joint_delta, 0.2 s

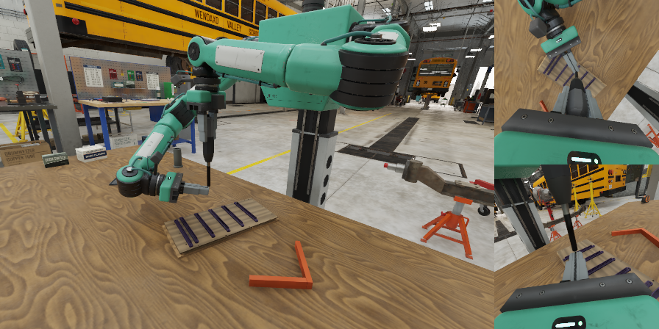R joints 48 23 -73 57 -47 98 -114, 492 -71 855, -73 66 -17, 67 74 -1, 2. L joints 74 11 -81 102 -104 98 11, 483 -63 1023, 0 0 -100, -98 -20 0, 30. Torso joints 730. Base. Camera 887 406 1155, -74 -59 -33, -64 77 4

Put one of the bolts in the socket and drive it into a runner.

R500500500499500500500514 L500500500500501501500490 B500500500
